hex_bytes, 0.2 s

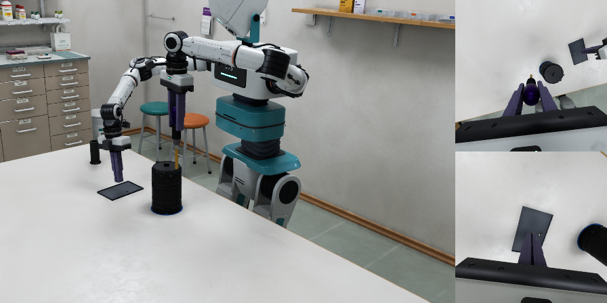R -388 756 1697, 11 99 -13, 83 -16 -54, 2. L -145 458 1461, 0 100 -1, -57 0 82, 35. Base. Camera 805, 1 35 94, 100 -4 0

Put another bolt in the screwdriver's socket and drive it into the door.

84091075B5B87E8B01FFF7D79CC7F9800800800FF6800800800
